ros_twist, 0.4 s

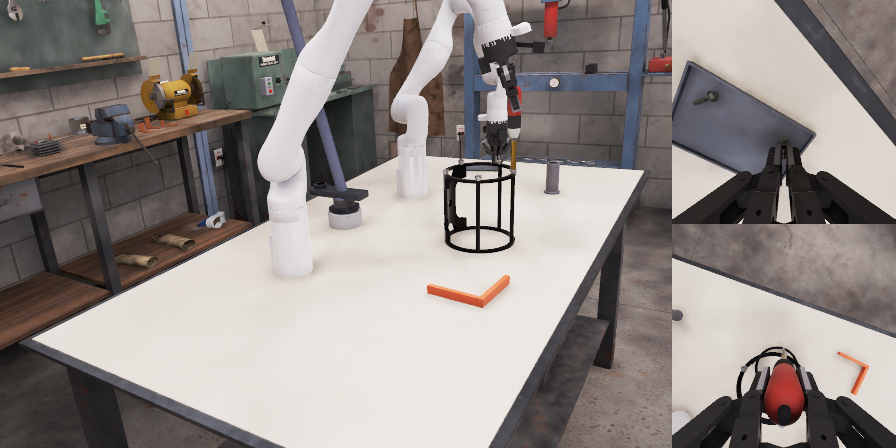R 488 28 367, 27 9 -96, 34 -94 0, 31. L 201 745 34, 0 0 -100, 71 71 0, 4. Camera 917 -1345 588, -54 77 -34, 83 55 -8

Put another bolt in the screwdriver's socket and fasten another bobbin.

right_twist: {linear: {x: 0.000, y: 0.000, z: 0.000}, angular: {x: 0.00, y: 0.00, z: 0.00}}
right_gripper: {position: 0.001}
left_twist: {linear: {x: 0.029, y: -0.087, z: 0.079}, angular: {x: 0.00, y: 0.02, z: -0.56}}
left_gripper: {position: 0.000}
